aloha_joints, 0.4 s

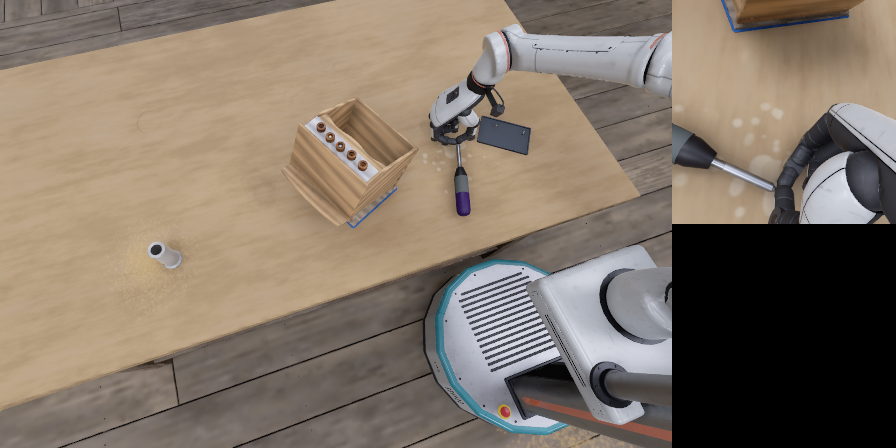R joints -15 37 87 -6 60 -67, 614 171 11, -27 -40 -88, 42 77 -48, 0, tips 24 58 155, 27 73 157, 9 62 96, -14 59 86, -31 57 78. Torso joints 415. Base. Camera 198 706 838, 32 -14 -94, -32 -95 3
[-0.265, 0.646, 1.527, -0.108, 1.048, -1.169, 0.00, 0.024, 0.058, 0.155, 0.027, 0.073, 0.157, 0.009, 0.062, 0.096, -0.014, 0.059, 0.086, -0.031, 0.057, 0.078, 0.415, 0.000, 0.000, 0.000]

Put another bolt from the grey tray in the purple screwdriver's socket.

[-0.197, 0.551, 1.696, 0.207, 0.847, -1.345, 0.00, 0.025, 0.062, 0.153, 0.027, 0.070, 0.155, 0.009, 0.063, 0.097, -0.014, 0.059, 0.086, -0.030, 0.057, 0.078, 0.415, 0.000, 0.000, 0.000]
